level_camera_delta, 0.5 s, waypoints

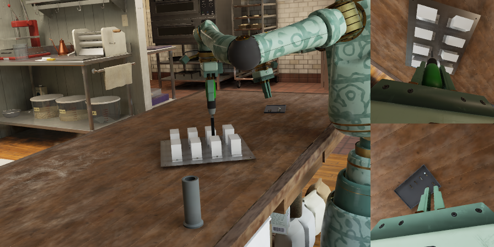R 360 394 1957, 18 97 -15, -66 0 -75, 10. L 66 277 1426, -1 100 0, -6 0 100, 34. Base. Camera 476, -2 25 97, 100 7 0

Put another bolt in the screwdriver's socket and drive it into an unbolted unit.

R540521543512465519500 L499507497500500500467 B500500500
